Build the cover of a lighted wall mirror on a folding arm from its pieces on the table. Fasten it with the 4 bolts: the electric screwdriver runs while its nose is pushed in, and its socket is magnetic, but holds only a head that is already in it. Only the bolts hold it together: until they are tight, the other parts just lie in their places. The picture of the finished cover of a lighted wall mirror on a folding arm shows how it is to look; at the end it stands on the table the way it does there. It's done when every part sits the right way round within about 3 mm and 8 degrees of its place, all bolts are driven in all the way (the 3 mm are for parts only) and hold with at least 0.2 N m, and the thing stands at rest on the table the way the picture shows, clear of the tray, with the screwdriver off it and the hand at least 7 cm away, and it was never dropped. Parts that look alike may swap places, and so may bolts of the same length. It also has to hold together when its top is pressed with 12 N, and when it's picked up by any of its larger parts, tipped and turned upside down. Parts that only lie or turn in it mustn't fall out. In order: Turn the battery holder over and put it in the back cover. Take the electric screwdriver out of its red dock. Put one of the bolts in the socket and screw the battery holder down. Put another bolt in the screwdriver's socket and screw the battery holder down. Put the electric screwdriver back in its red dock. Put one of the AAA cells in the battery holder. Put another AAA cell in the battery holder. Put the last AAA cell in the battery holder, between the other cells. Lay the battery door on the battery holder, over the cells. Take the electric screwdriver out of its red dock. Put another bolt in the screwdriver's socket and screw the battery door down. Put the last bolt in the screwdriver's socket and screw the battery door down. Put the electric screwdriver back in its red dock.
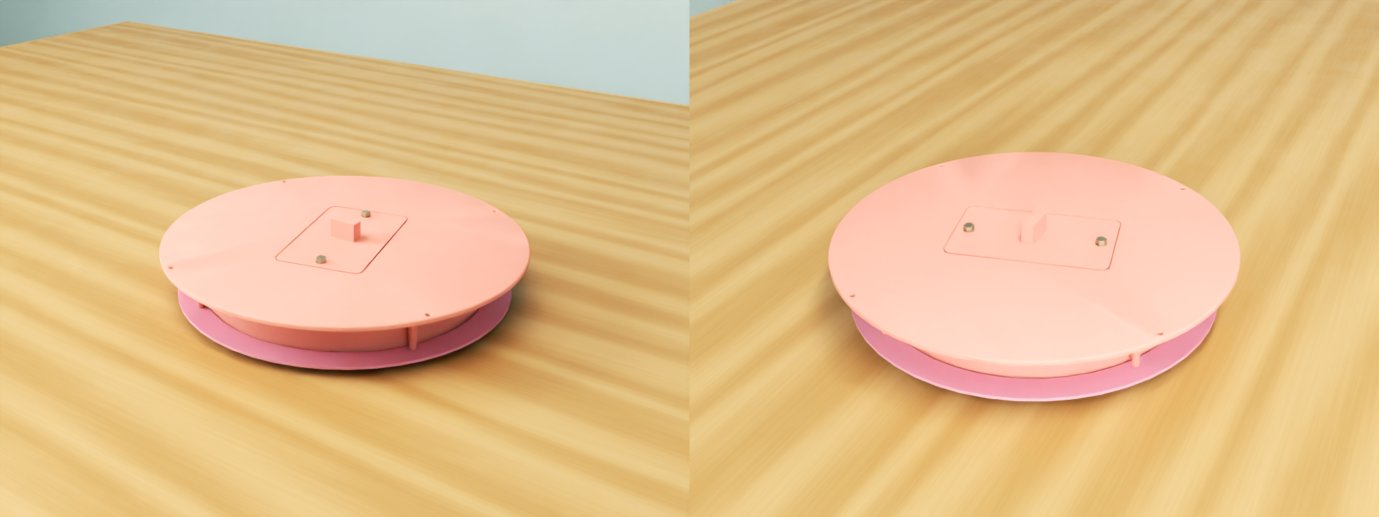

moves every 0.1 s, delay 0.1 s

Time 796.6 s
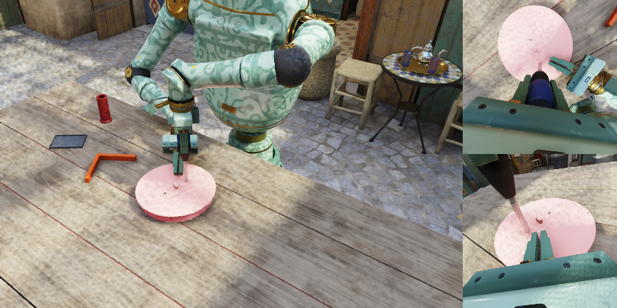C536 R459700489501536407400499499006e413667594 L467669482500600499484501599036e532595457

L501494500
L501485500
L501476500
L501470501
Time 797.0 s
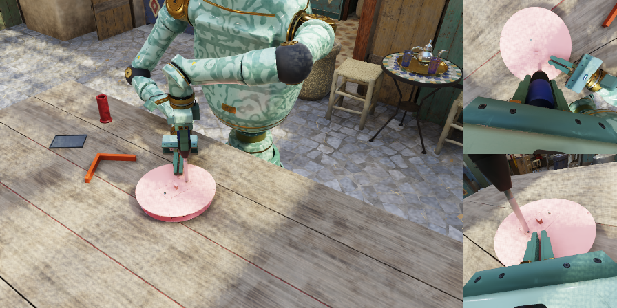C536 R459700489501536407400500499006e413667595 L467665482500600499484501599036e532593457

L500470501
R500498501 L499474500
R500491501 L500481500
R499478501 L500488501
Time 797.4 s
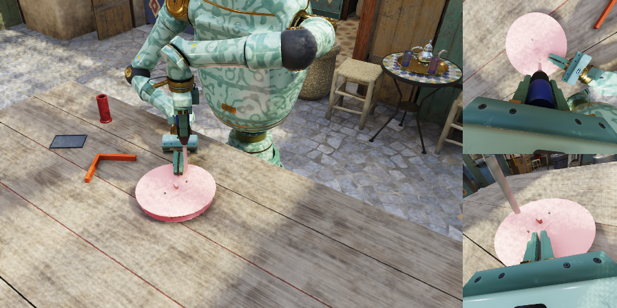C536 R459699489501537407400500499006e413667595 L467654482500600499484501599036e534585458

R497468503500500500506
R490462505501502497500
R483459507503504493515
R473466509507508486500
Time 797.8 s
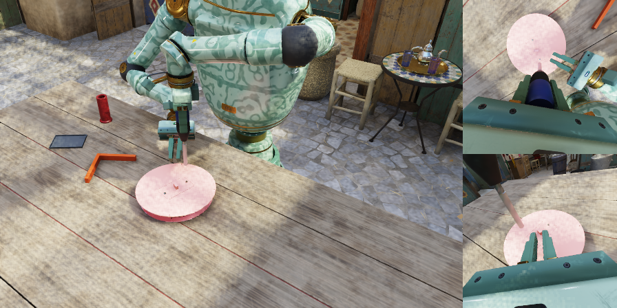C536 R456685491500538407400503501025e409663595 L467652482500600499484501599036e534583459

R464478511511513478513
R461486511512516474500 L500495502
R461488512512517474508 L499489504
R462489514513518474500 L501482507
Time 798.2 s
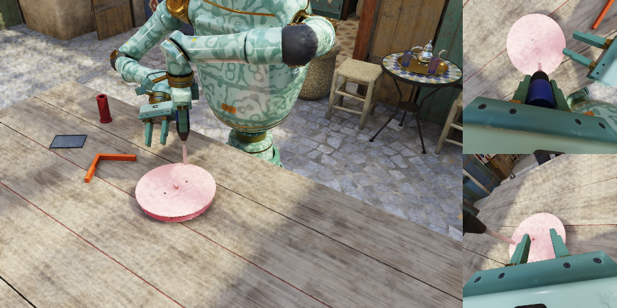C536 R441676495498552415408533523048e401655599 L467651483500600499484501599036e534583459

R465490518513519475500 L504476509
R467490520513520476500 L499481521
R469490522513522477500 L489491536
R470490524513523479500 L482499545
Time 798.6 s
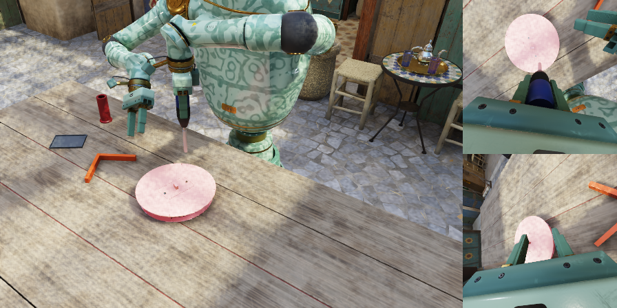C536 R427672503497569427436555554048e393645604 L466644490500600499484501599036e533577461

R471490525513524480505 L480501547
R472489526513525481500 L481501546500500500500
R472488526513526482497 L482501546
R472489527513527483500 L481500546
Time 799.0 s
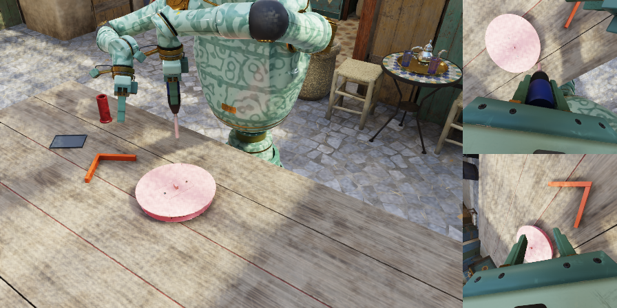C536 R415667514496582443477555581053e389634610 L458644509500600499484501599036e519574470

R473489528513528484500 L480499545
R473489528513528486500 L480499542
R472489528513529488500 L482500540
R471490528513529489500 L487500530
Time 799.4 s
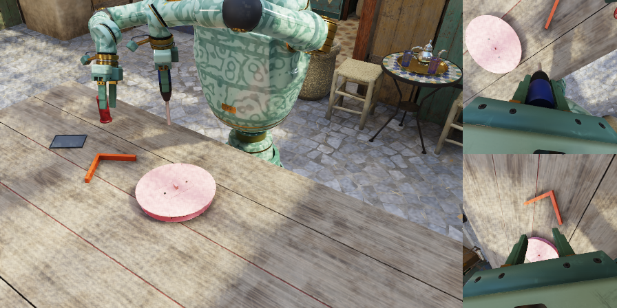C536 R404662525496592461524538589050e386624615 L449645528500600499484501599036e505573483

R469490529513530490500 L492499520
R467489528513530492500 L497498510
R464488526514531494500
R463487526514530495500
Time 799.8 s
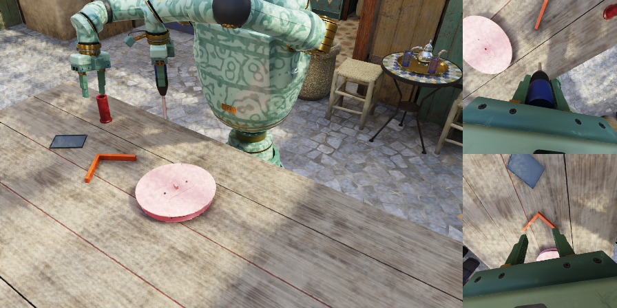C536 R390657537497598481565517574050e385616619 L446645536500600499484501599036e499573490

R464486526513529496500 L500499500
R472488521510524497500
R481492513507516498500
R489496506505508500500
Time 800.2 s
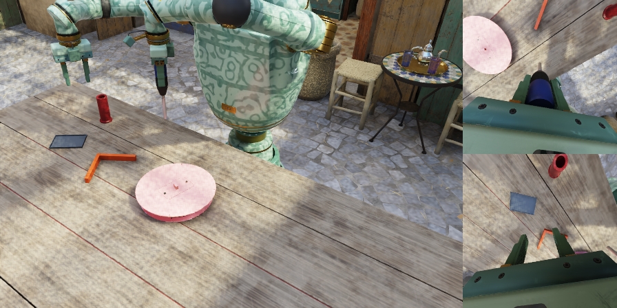C536 R377652546499600498589502546050e385611618 L446645536500600499484501599036e499573490

hold
R500499501500501500500
hold
R500500501
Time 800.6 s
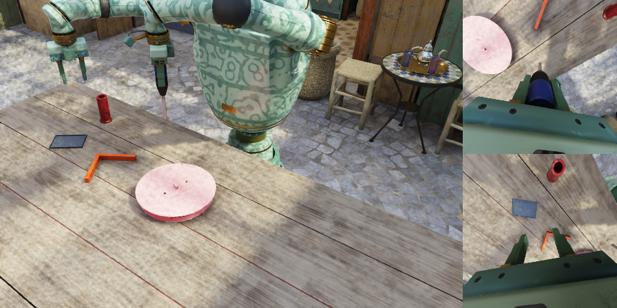C536 R375651547499600500591500542050e384611617 L446645536500600499484501599036e499573490

hold
hold
hold
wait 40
B500496500
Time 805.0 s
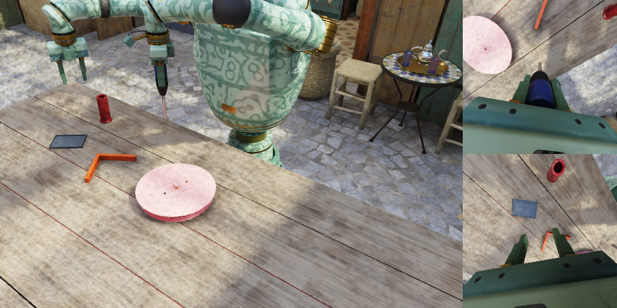C536 R375651547499600500591500542050e384611617 L446645536500600499484501599036e499573490

B500489500
B500483500
R499500502500500500500 B499477500
B499471500
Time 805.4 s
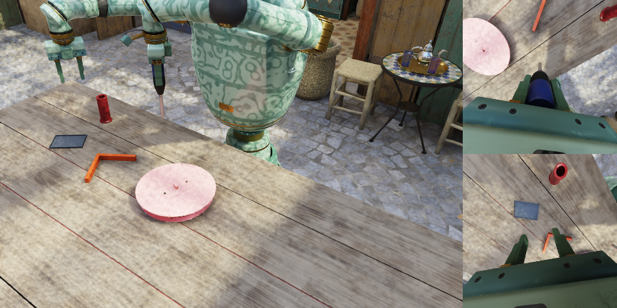C536 R371651549499600501591500542050e381611620 L442645538500600499484501599036e496573493

B499466500
B499461500
B499457500
B499454500
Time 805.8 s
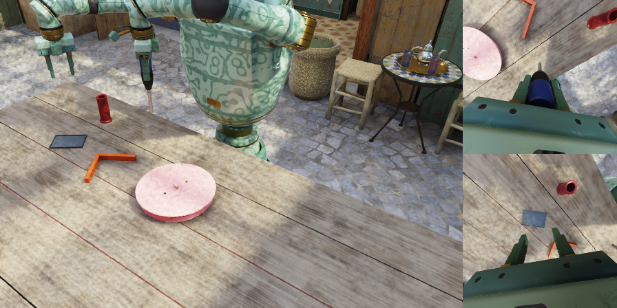C536 R360651558499600501591501542050e369611628 L431645547500600499484501599036e484573501

B499452500
B499450500
R500500500 B499450500
B499451500
